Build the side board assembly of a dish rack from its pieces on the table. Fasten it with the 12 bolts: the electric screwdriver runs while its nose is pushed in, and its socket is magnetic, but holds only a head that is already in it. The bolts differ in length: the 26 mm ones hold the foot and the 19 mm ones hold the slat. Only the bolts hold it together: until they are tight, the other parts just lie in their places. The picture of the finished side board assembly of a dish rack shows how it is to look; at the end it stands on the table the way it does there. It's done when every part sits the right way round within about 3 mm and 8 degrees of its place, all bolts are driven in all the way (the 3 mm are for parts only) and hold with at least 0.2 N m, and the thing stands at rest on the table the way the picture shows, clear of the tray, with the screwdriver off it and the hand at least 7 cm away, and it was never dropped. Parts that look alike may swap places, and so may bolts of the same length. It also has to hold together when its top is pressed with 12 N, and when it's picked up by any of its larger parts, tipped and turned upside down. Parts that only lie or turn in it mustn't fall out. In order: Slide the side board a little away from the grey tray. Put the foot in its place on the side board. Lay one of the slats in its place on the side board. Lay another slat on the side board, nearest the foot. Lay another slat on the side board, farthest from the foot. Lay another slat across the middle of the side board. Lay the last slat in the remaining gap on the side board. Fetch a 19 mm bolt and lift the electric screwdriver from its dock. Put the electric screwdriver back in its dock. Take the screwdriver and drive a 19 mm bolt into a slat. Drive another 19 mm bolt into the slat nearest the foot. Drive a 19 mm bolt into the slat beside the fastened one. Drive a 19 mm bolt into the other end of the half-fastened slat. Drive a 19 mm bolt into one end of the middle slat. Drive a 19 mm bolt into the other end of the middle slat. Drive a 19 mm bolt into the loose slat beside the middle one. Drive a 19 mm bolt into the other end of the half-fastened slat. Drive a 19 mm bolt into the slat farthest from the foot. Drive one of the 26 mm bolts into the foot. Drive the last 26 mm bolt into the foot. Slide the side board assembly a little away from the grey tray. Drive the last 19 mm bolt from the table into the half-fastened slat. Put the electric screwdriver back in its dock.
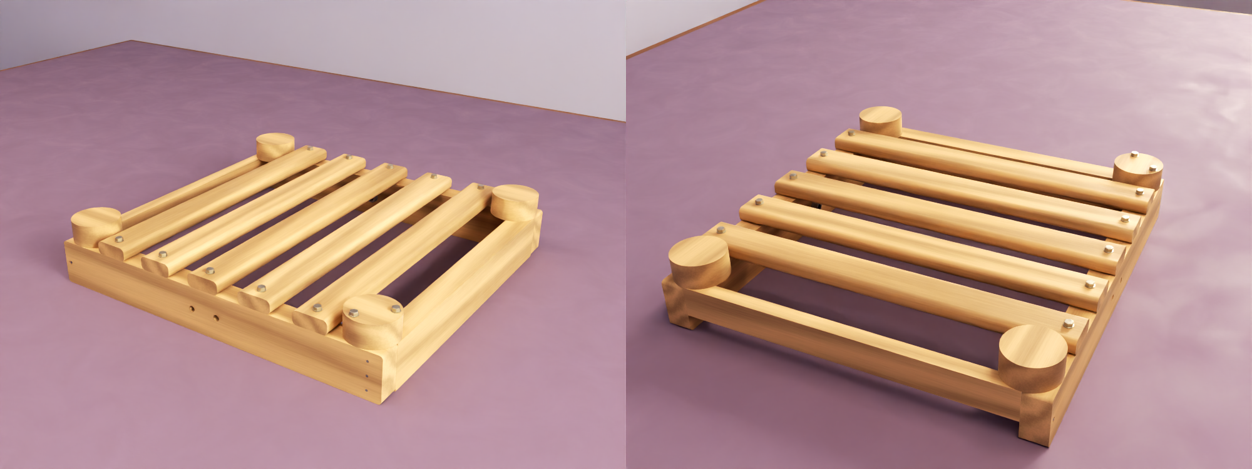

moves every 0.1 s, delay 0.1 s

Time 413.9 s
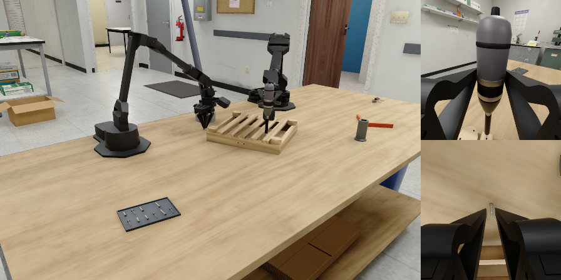C523 R495629593502600499545501589013 L553581531476497403403501524035

hold
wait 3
R502502500500501499500
R504505500 L499486500496501500500
R504507500500502499500 L498491499
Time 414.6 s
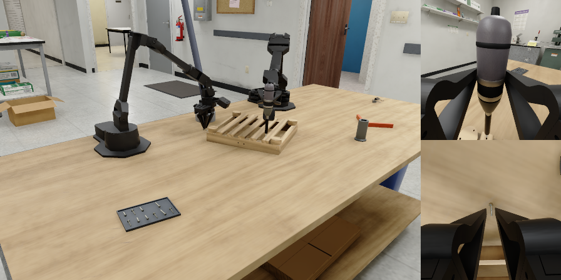C523 R495630593502600499545501589013 L553581531476497403403501524035

R504506500 L498496499498500500500
R504504499 L500497498498500500500
R504503499
hold
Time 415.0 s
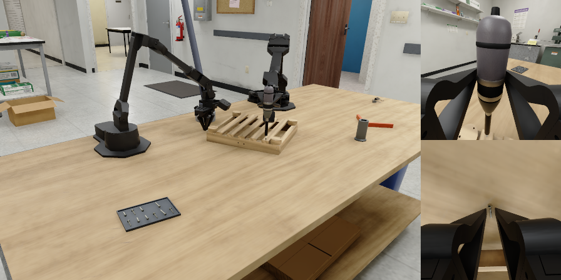C523 R496632593502600498546501589012 L552584531476498403403502524035

hold
R503501500500501499488
hold
hold
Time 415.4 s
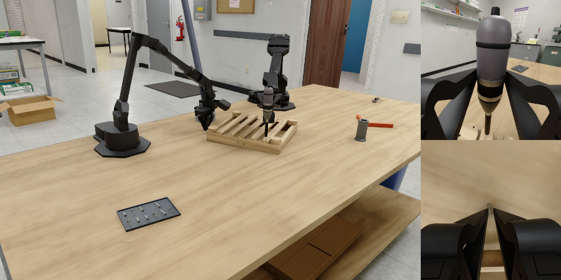C523 R496632593502600499546500589002 L552585531476498403403502524035

hold
R502501499500500500500
hold
hold
